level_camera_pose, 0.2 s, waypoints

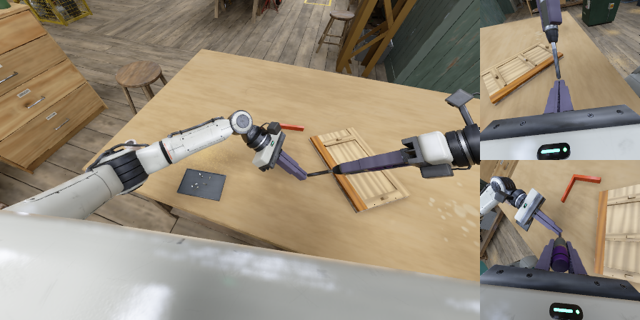R 280 376 221, -56 79 24, 83 53 20, 29. L 195 483 260, 77 55 -33, -40 0 -92, 2. Base. Camera 547, 0 84 55, 100 0 0
R570594305444579524583553520029 L549621315577555467460500408002 B500500500

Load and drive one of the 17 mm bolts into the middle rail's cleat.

R570594305444579524583553520000 L549621314576556467460500408000
